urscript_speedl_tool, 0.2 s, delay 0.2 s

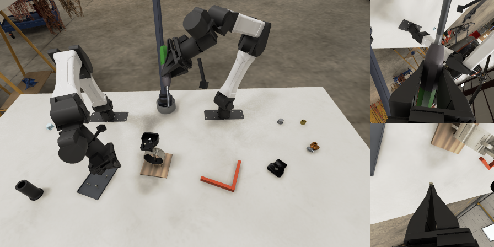R -252 583 334, 44 87 -22, 83 -31 46, 2. L -78 386 568, -85 52 5, -47 -72 -51, 30. Camera 717, -3 75 66, 100 3 0

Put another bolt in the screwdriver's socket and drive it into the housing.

speedl(in_tool([-0.067, 0.138, -0.013, -0.45, -0.14, 0.43]), a=5) # right
rq_move(255) # right
speedl(in_tool([0.000, 0.000, 0.000, 0.00, 0.00, 0.00]), a=5) # left
rq_move(186) # left
